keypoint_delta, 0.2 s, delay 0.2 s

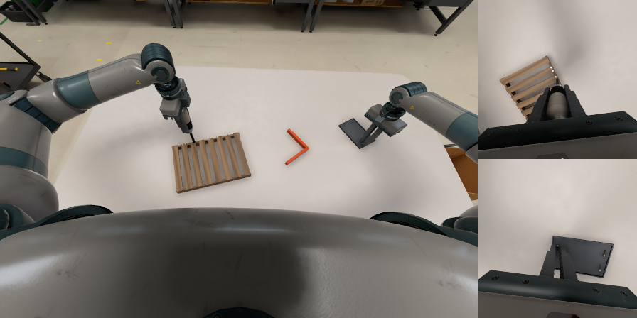R 576 688 405, 8 99 -10, -42 13 90, 11. L -201 553 396, 0 100 0, 6 0 100, 36. Base. Camera 709, 0 91 42, 100 0 0

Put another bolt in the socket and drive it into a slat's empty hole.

R500502500 L500504499499499465504499535 B500500500
